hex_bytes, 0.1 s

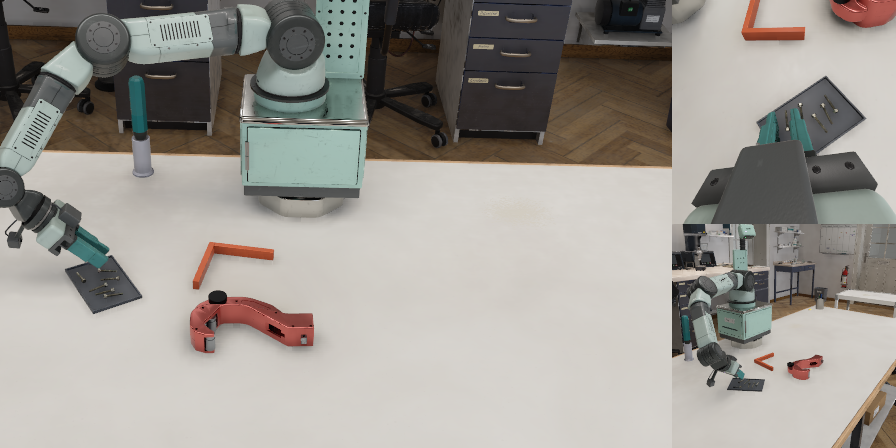R -397 1047 1414, 71 70 9, 13 0 -99, 20. Camera 1091, 3 56 83, 100 -5 0

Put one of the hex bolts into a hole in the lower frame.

80080C80C8137E87EFD85
